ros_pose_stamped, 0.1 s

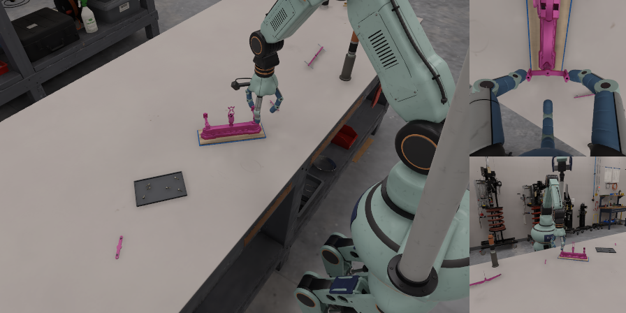R 468 -122 87, 1 0 -100, 33 -94 0, 69, tips 0 -46 146, 39 23 146, -32 19 145. Base. Camera -19 662 836, 42 -55 -73, -80 -60 -1
pose: {position: {x: 0.4678, y: -0.1222, z: 0.0867}, orientation: {x: 0.986, y: 0.167, z: 0.005, w: 0.001}}
gripper: {position: 0.0689}
thumb: {thumb_x: 0.0000, thumb_y: -0.0456, thumb_z: 0.1464}
index: {index_x: 0.0386, index_y: 0.0229, index_z: 0.1463}
middle: {middle_x: -0.0318, middle_y: 0.0187, middle_z: 0.1451}
base: {forward: 0.0000, left: 0.0000, turn_left: 0.000}

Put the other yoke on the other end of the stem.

pose: {position: {x: 0.4685, y: -0.1214, z: 0.0854}, orientation: {x: 0.986, y: 0.168, z: 0.006, w: 0.001}}
gripper: {position: 0.0537}
thumb: {thumb_x: 0.0000, thumb_y: -0.0405, thumb_z: 0.1457}
index: {index_x: 0.0338, index_y: 0.0169, index_z: 0.1453}
middle: {middle_x: -0.0315, middle_y: 0.0186, middle_z: 0.1451}
base: {forward: 0.0000, left: -0.0002, turn_left: 0.000}
